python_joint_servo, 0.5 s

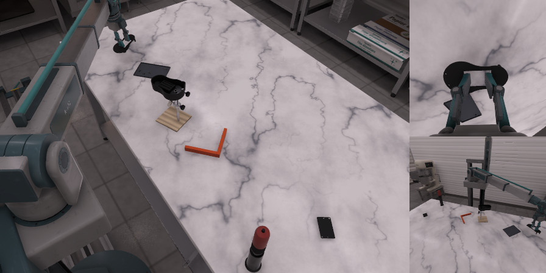R joints -57 83 239 239 -8 -76 124, 591 790 75, 17 3 -98, 89 41 17, 33. Torso joints 691. Base. Camera 136 -548 972, 37 54 -76, 82 -57 0
arm.servo_j([-1.001, 1.441, 0.239, 0.239, -0.136, -1.320, 2.170])
arm.gripper.move(0.033)
torso.move(0.691)
base.move(0.000, 0.000, 0.000)

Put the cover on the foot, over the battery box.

arm.servo_j([-0.923, 1.491, 0.187, 0.187, -0.100, -1.400, 1.655])
